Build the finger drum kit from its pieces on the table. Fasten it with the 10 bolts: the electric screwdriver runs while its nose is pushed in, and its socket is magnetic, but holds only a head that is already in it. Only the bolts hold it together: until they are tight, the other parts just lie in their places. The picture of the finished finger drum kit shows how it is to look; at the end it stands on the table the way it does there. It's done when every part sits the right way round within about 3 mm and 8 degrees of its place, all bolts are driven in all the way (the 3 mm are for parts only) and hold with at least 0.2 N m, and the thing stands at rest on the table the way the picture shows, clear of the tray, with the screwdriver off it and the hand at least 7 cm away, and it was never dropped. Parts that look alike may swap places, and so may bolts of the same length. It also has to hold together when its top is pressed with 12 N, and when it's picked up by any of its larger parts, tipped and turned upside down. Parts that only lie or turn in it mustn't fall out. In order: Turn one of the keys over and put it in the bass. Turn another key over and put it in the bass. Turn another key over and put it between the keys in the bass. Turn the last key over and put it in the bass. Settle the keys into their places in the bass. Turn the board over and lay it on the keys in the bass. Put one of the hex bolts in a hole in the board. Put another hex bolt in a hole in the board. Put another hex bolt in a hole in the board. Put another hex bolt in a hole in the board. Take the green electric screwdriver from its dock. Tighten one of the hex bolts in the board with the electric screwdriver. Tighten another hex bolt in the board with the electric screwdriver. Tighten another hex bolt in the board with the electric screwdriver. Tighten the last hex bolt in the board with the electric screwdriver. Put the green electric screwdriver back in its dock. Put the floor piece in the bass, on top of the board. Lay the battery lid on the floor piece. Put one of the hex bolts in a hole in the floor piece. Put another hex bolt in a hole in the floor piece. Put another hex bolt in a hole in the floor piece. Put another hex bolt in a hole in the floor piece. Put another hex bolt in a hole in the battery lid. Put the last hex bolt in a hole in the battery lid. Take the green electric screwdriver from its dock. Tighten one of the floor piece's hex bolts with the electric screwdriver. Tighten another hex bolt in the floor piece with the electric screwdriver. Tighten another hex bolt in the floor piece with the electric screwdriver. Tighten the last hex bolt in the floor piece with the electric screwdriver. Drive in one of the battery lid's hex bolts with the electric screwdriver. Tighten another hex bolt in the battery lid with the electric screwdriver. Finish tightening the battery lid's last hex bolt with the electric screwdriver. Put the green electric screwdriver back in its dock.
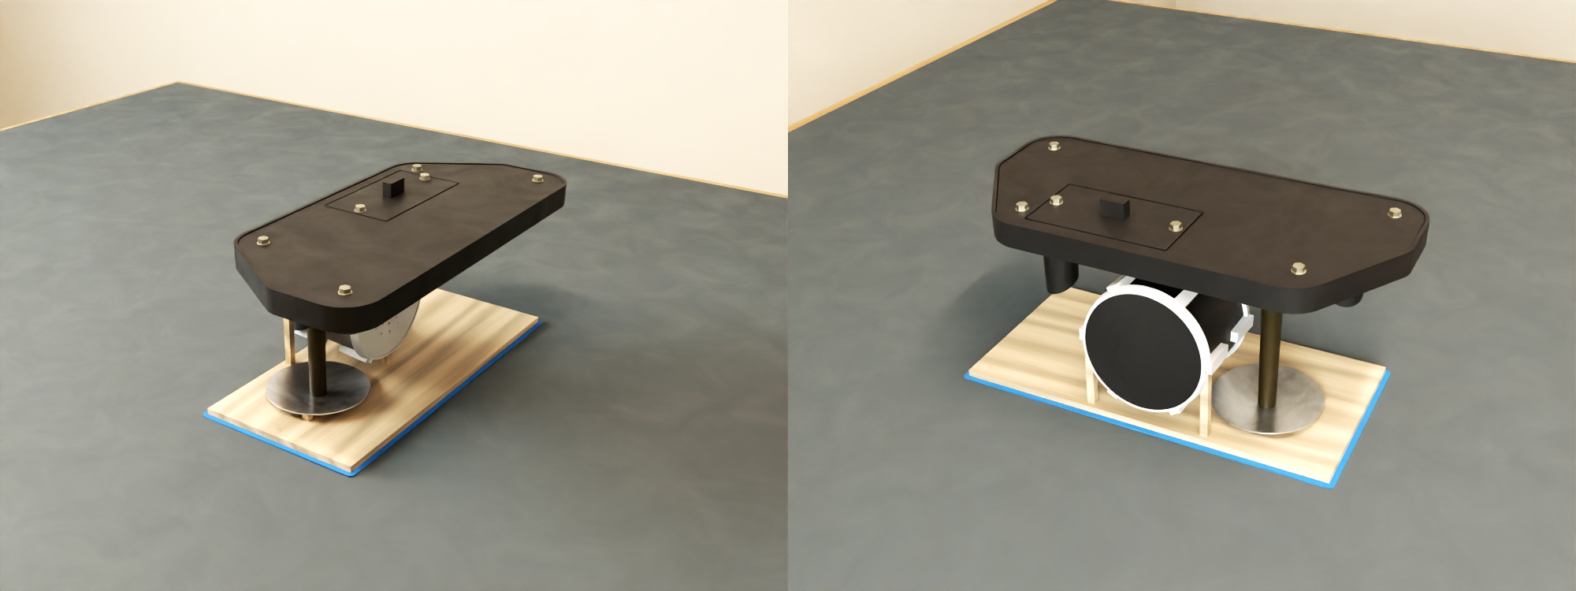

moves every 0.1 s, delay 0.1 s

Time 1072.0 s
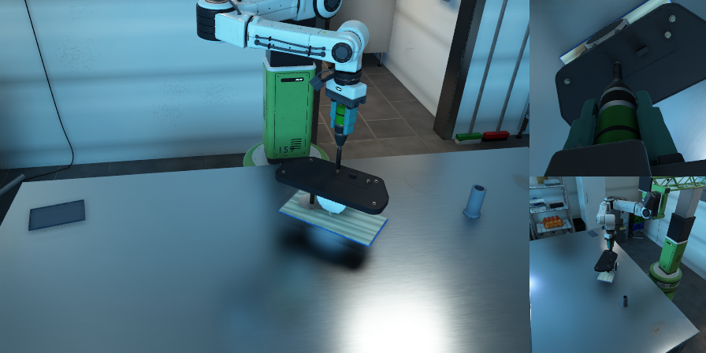C533 R553646523500600500560500420036e474581545

hold
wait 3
R500500500
R500501500
R500501500
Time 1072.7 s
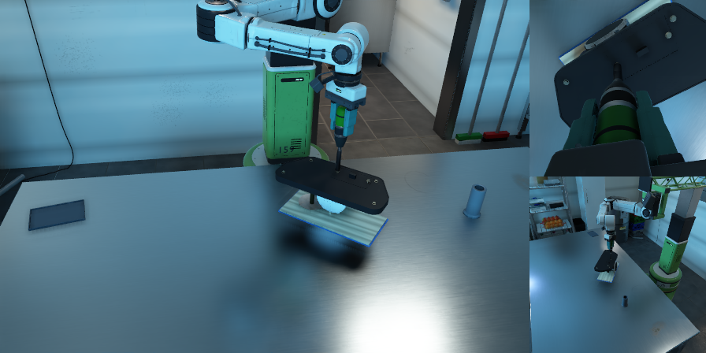C533 R553646523500600500560500420036e474581545

R500501500
R499502500
R499503500
R499504500
R500504500
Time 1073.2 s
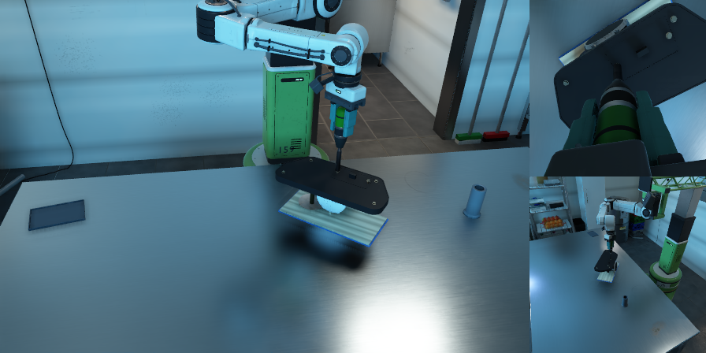C533 R553647523500600500560500420036e473582545

R500504500
R500505500
hold
R500503500
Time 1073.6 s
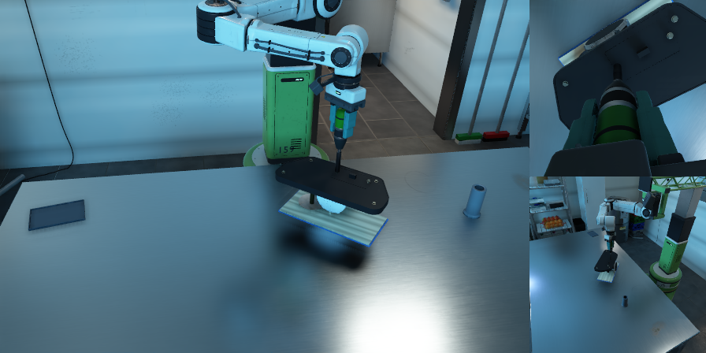C533 R553648523500600500560500420036e474582545

hold
R500503500
R500503500
R499503500
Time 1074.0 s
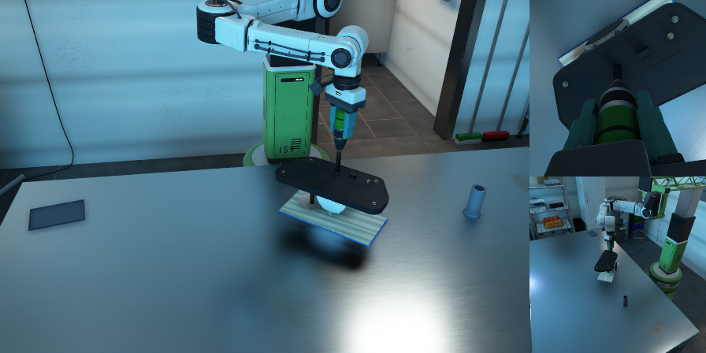C533 R553648523500600500560500420036e474582545

R499503500
hold
hold
hold
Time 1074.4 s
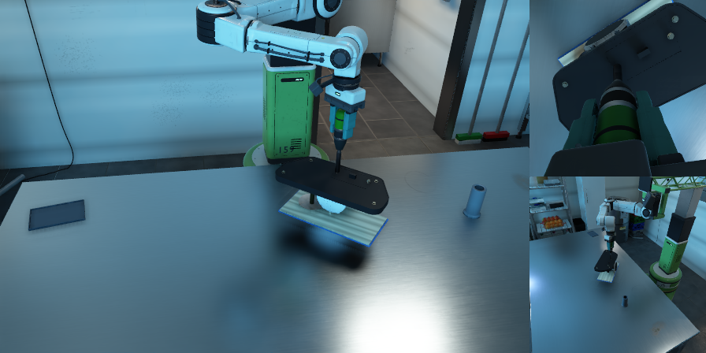C533 R553648523500600500560500420036e473583545

hold
hold
hold
hold
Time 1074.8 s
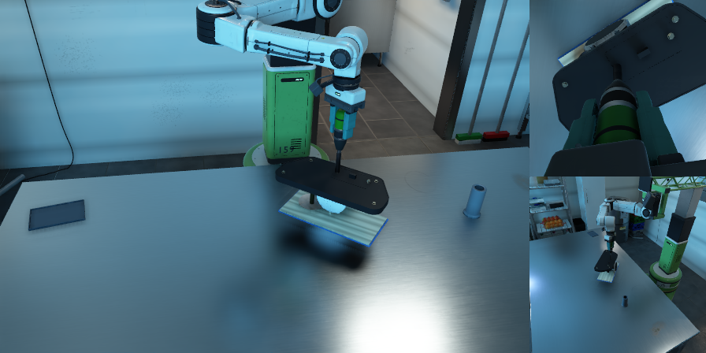C533 R553648523500600500560500420036e473583545

hold
hold
hold
hold
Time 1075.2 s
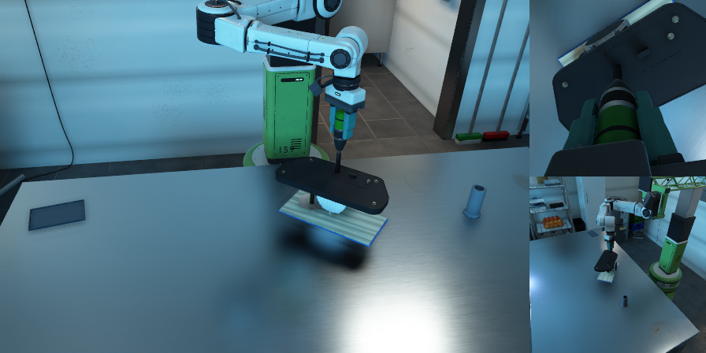C533 R553648523500600500560500420036e473583545

hold
hold
hold
R500498500
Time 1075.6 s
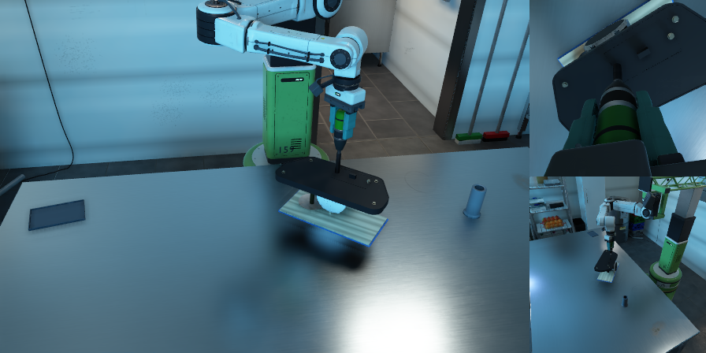C533 R553648523500600500560500420036e473583545

R500493500
R502487499
R506480496
R515481491
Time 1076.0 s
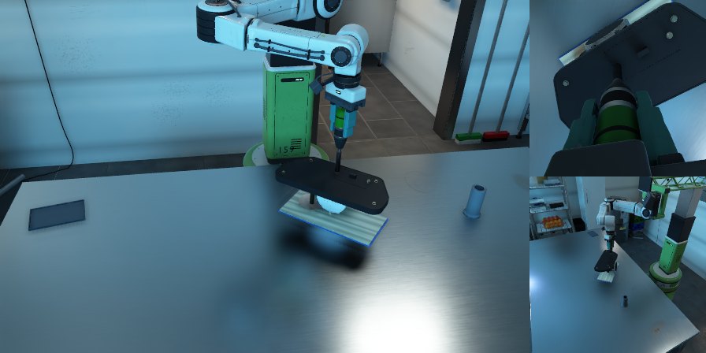C533 R554644522500600500560500420036e474580544

R524484486
R530488483
R531492482
R528496485
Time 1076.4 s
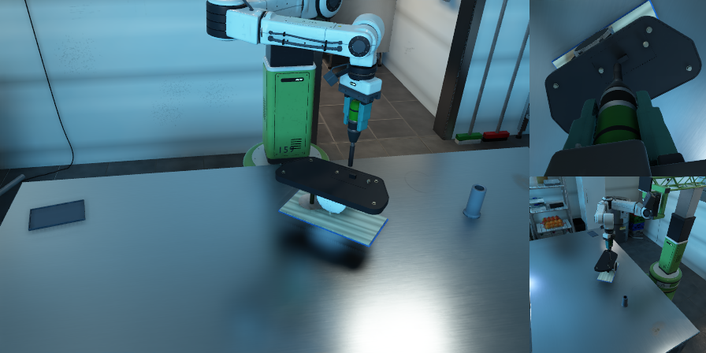C533 R564639516500600500560500420036e485577534

R523498488
R515501492
R508503495
R504503498
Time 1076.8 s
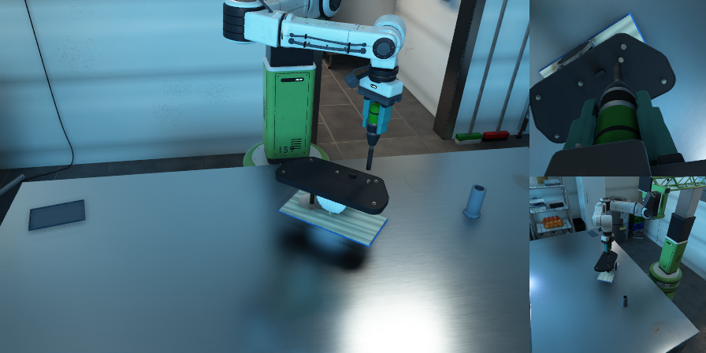C533 R572639512500600500560500420036e492577530

hold
R500499500
hold
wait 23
R500501500
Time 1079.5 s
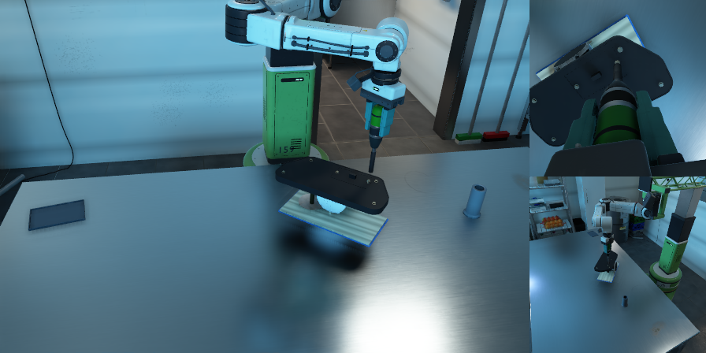C533 R573640511500600500560500420036e492578529

R499505499
R498508499
R497509499
R498508499
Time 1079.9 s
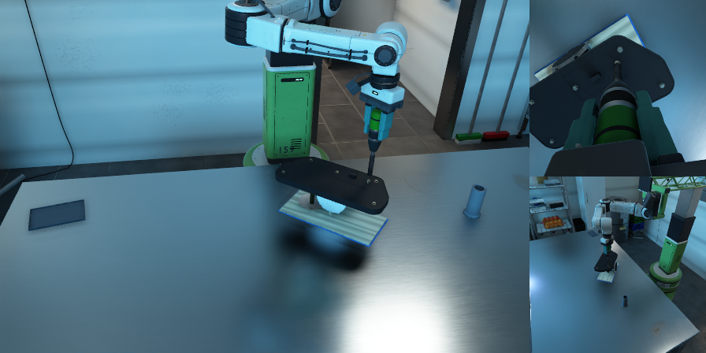C533 R572644511500600500560500420036e492580530

R499507500
R500505500
hold
hold
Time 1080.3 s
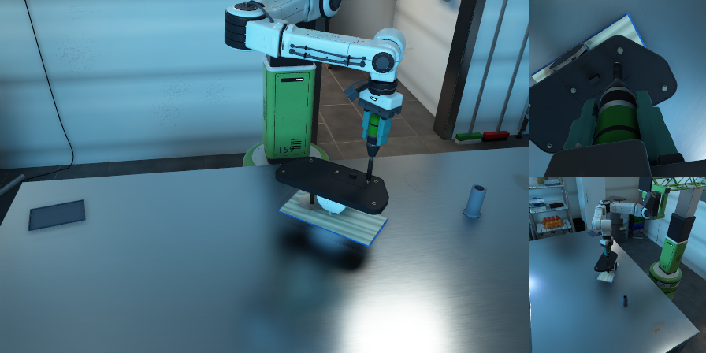C533 R572646511500600500560500420036e492581530

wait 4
R500500500
R500501500
R500501500
R499502500
R499503500500500500500
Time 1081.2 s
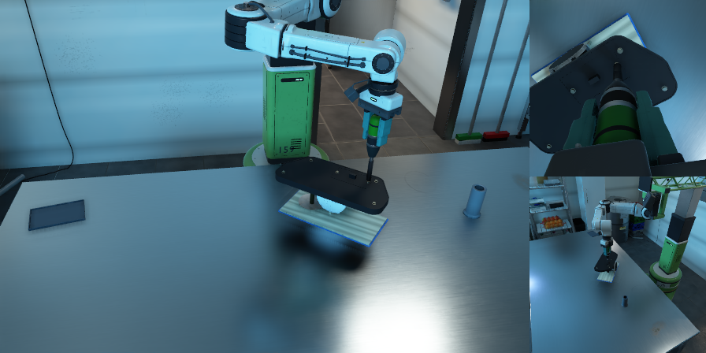C533 R572646511500600500560500420036e492581530

R499503500
R499504500
R499505500
R499505500
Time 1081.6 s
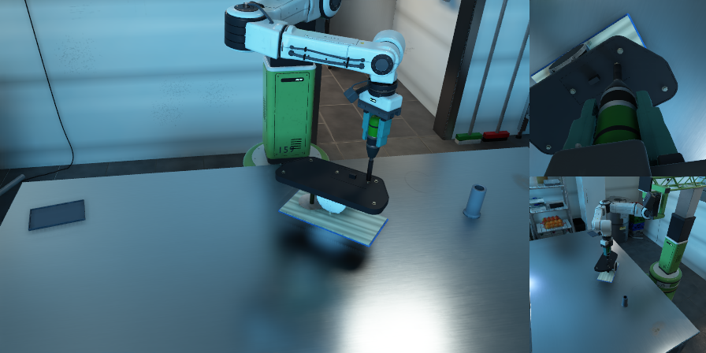C533 R572647511501600500560500420036e491582530

R499505500
hold
R500503500
hold
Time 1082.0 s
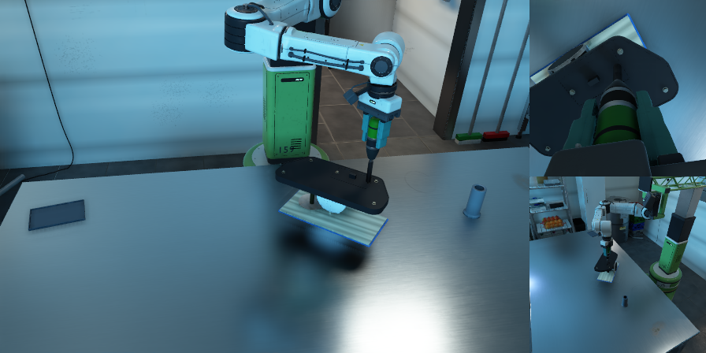C533 R572648510500600500560500420036e492582530

R500503500
R500504500
hold
hold
